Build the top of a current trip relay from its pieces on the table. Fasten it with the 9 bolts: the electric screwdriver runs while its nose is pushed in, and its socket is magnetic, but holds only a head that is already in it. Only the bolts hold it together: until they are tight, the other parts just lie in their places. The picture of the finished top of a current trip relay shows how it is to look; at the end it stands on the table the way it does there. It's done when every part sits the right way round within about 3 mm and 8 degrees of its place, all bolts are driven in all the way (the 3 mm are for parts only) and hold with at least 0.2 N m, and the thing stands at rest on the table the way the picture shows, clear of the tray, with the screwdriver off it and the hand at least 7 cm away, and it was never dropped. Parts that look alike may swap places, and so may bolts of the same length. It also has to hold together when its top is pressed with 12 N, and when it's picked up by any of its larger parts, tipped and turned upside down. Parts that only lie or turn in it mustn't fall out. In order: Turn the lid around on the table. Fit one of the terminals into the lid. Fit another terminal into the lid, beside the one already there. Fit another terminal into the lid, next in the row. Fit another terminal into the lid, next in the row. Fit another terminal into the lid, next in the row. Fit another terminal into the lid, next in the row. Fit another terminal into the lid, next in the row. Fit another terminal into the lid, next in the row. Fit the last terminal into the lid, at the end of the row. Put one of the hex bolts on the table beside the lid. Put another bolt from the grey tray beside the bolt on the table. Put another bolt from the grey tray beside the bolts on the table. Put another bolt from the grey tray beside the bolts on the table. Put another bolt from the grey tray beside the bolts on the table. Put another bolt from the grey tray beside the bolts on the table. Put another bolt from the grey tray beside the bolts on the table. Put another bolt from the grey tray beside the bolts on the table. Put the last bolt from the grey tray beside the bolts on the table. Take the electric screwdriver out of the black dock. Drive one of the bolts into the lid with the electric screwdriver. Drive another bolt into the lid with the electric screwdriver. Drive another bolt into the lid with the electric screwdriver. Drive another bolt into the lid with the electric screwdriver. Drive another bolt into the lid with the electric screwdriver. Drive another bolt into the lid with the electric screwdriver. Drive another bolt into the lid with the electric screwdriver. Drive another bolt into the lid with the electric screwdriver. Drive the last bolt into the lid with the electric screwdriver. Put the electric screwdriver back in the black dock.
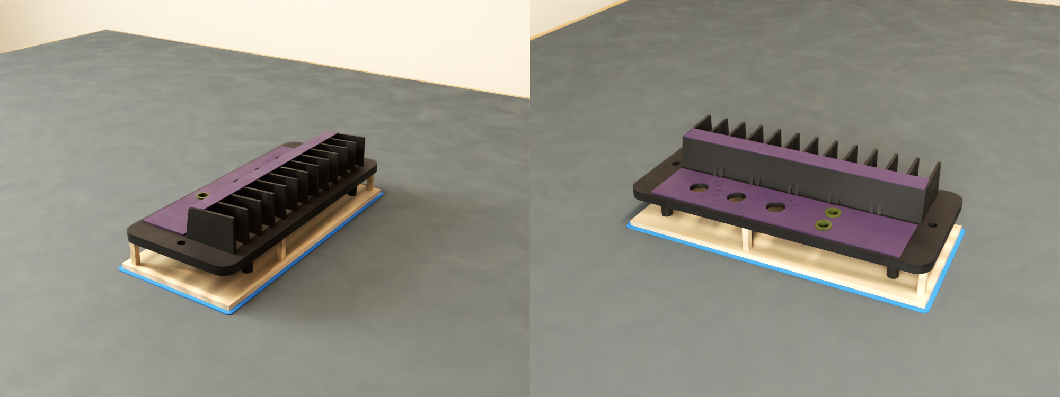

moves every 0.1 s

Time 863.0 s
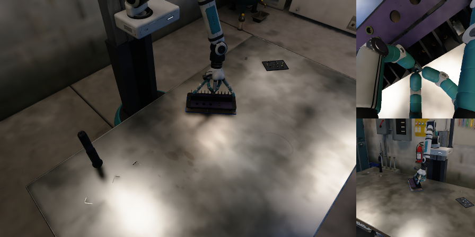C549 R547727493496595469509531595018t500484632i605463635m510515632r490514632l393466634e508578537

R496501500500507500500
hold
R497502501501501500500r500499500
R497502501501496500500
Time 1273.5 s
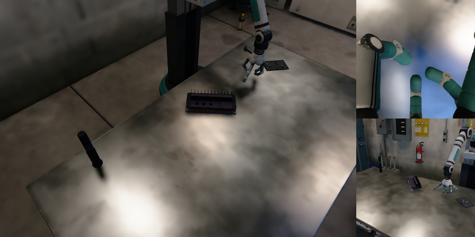C549 R615734546499600502594501467028t500478633i613463629m513518633r487518633l387463629e582593601

R543500531499468499500m502502500
R543499530499469499500
R542500529500469500500m501501500
R542500529500469500500
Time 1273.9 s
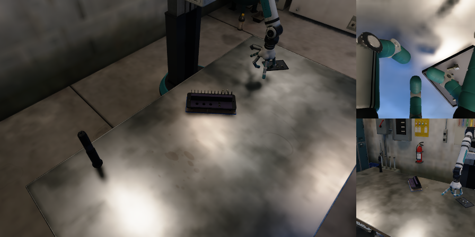C549 R635735561499600500598501519033t500475633i613463629m515520633r486520633l387463629e592594609

R543500529500469499500
R541500528500470499500
R538499526500473499500
R532499522500477499500
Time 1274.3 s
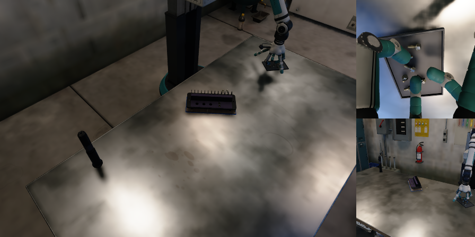C549 R653735573499600500580501559034t500475633i613463629m515520633r485520633l387463629e601596617

R523499515500484499500
R513499508500491499500
R505499503500496500500
hold
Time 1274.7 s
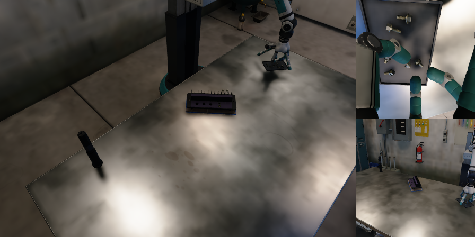C549 R660735578500600500569501572034t500475633i613463629m515520633r485520633l387463629e604598620

hold
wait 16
Rt500501500m499499500r501499500
R500500500t500504500m497497500r502497500
R500501500500501499500t500502499i499500501m499499499r501498499l501500501
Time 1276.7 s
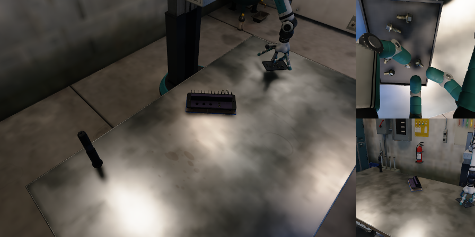C549 R660736578500600500570501572032t500476633i613463629m514519633r486519633l387463629e604598620

R500504501501502499500t500504498i495502505m498497498r502497498l506502505
R500507501501503500500t500504498i494502505m498497498r502497498
R500509500i494502505r502497498l506502505
R500510500500502500500i494502505l506502505
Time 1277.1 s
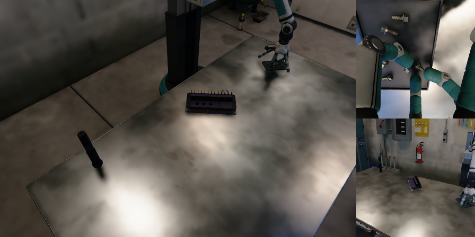C549 R661739578500600501572500570022t500481631i607465635m512516631r488516631l393465634e605601619

R500508501i494502505m499499500l506502505
R500505501t500501500i494502505m499499500r501499500l506502504
Rr501499500l506502504
Ri497501502r501499500l506503504
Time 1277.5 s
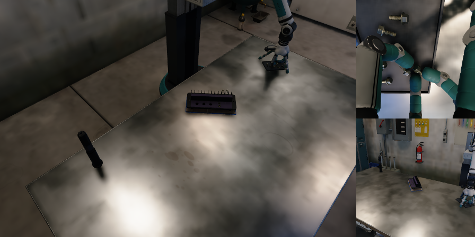C549 R661741578500600500573500569020t500482631i604466637m510514630r489515631l397466637e605603619

Rt500501500m500500501r501499500l506503504
R499502501
Rt500501500i499500501r501499500
Rt500501500m499499501l506502504
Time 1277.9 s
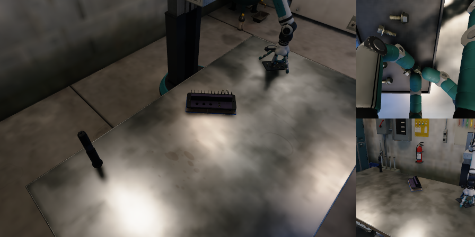C549 R661741578500600500573500569018t500483631i603467638m510514630r490514631l397466637e606603619

Ri498500501r501499500
Rt500501499m499499500
Rt500501500i497501502r501499500l506503504
hold
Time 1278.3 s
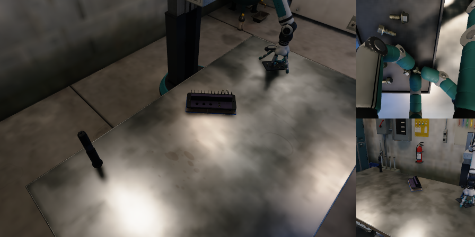C549 R661741578500600500573500569016t500484630i603467638m510513630r490513631l398466637e606603619

Rt500501500
Rm499499500r501499499
hold
Rt500501500
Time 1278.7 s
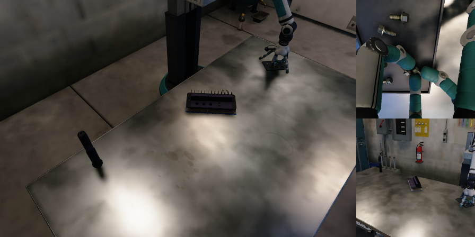C549 R661741578500600500573500569015t500485630i602467638m509512630r490512631l398466637e606603619

hold
Rr502499500
Rt500501500
hold
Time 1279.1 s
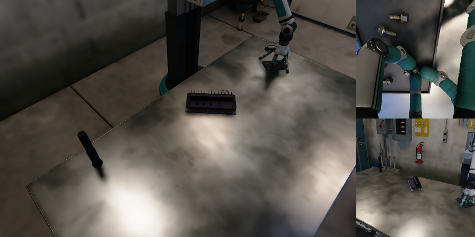C549 R661741578500600500573500569013t500486630i602467638m509512630r491512631l398466637e606603619

Rm499499500r501499499
Ri499500501
Rr501499500
Ri499500500
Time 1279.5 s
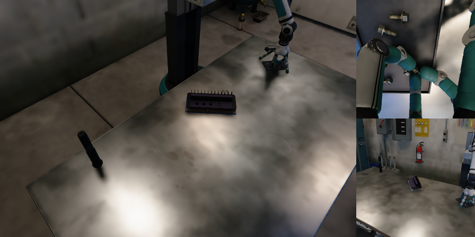C549 R661741578500600500573500569012t500486630i604466637m509511630r491511631l398466637e606603619

Ri499500501
Rt500501500l506503504
Rm499500500
hold
Rr501499500
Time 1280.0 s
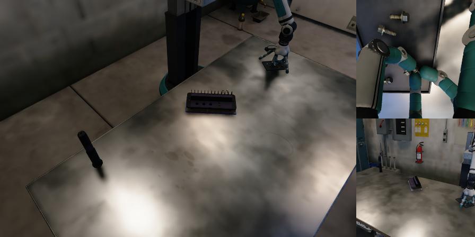C549 R661741578500600500573500569011t500487630i604466637m509511631r492511631l398466637e606603619

hold
hold
Rm498499500
hold
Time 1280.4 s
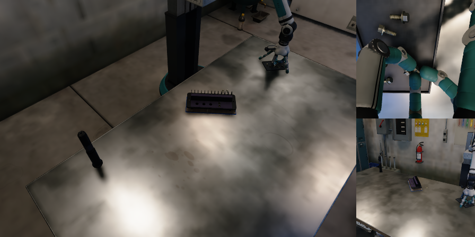C549 R662741578500600500573500569010t500487630i604466637m509511631r492510631l398466637e606603619

Rt500501500
hold
Rr502499499
hold
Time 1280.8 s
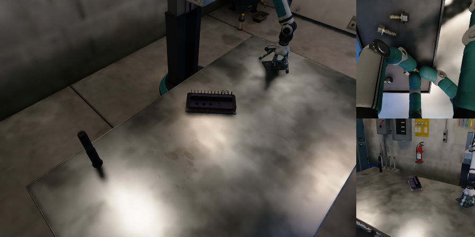C549 R662741578500600500573500569010t500488630i604466637m508510631r492510631l398466637e606603619

R498501501
hold
R499500501t500501500
Rm498499499
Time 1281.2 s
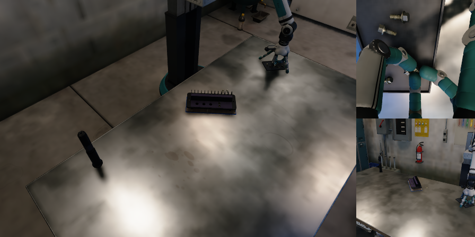C549 R662741578500600500573500569009t500488630i603466637m509510631r492510631l398466638e606603619

R498500501
R498499501
R498497501
R499495501
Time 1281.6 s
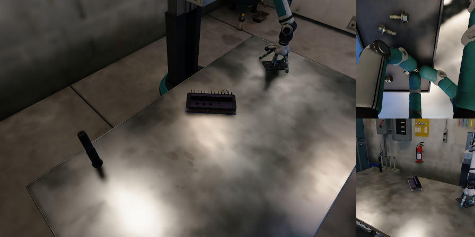C549 R661740578500600500573500569009t500488631i602466638m508510631r492510631l400467639e605603619

R499493500l505502503
R499491500i501500499
R499489500
R499491500
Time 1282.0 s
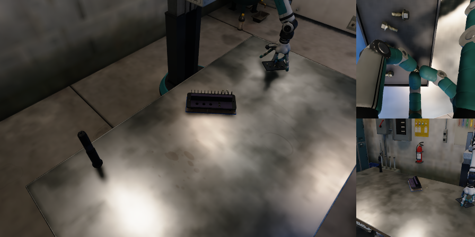C549 R661737578500600500573500569009t500488631i600467640m508510631r492510631l404469642e605600620

R499495500
R499498500
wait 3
R497499499500501500500
R492499496500504500500
